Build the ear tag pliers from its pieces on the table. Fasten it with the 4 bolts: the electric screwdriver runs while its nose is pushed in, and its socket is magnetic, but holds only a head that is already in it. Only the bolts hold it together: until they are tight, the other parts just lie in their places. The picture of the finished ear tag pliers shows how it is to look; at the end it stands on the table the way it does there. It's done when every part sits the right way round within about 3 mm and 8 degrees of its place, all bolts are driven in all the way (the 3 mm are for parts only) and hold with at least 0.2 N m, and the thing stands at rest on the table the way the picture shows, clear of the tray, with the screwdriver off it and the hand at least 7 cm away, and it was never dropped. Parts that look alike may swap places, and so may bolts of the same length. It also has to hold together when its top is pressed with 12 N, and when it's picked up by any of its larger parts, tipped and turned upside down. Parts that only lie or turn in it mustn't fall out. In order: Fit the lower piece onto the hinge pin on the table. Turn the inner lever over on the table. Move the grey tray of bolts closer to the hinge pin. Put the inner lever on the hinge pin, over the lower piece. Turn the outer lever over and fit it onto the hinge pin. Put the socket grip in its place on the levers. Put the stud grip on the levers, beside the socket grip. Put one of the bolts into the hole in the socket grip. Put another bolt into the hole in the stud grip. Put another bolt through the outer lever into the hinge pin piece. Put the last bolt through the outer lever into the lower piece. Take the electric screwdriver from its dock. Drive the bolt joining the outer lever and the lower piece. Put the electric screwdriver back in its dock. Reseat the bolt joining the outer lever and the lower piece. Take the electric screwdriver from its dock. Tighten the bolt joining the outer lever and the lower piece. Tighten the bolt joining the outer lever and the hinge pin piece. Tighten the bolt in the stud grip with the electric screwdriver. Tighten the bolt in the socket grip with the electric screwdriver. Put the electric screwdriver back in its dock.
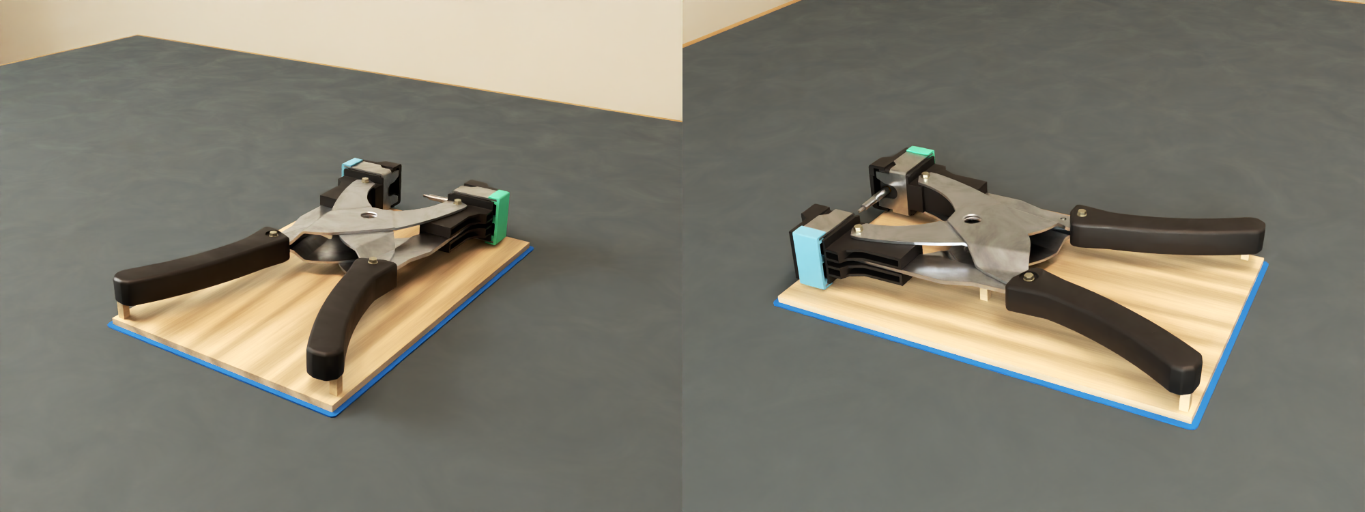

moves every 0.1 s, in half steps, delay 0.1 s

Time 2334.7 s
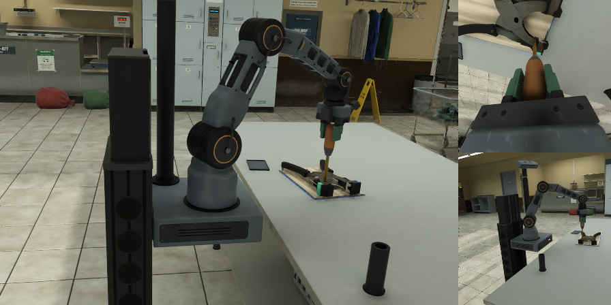C517 R591593607500600500569500428034e526512561

hold
hold
hold
hold
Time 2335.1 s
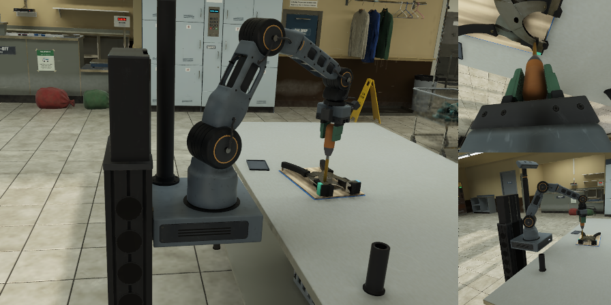C517 R591593607500600500569500428034e526512561

hold
hold
hold
hold
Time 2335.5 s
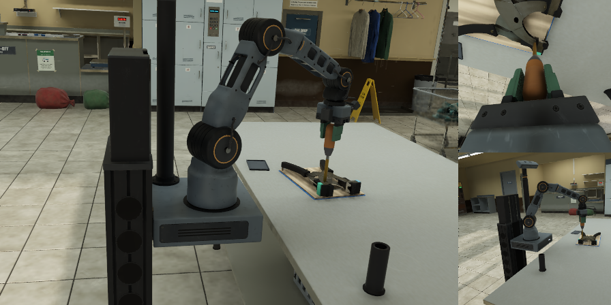C517 R591593607500600500569500428034e526512561

hold
hold
hold
hold
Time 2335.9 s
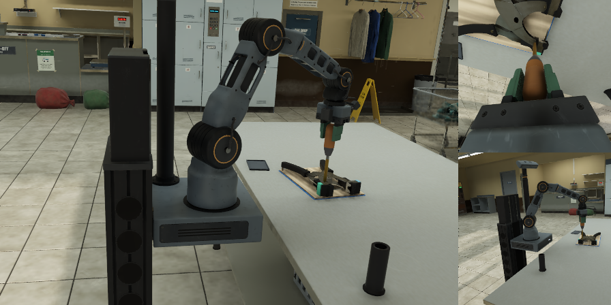C517 R591593607500600500569500428034e526512561

hold
hold
hold
hold
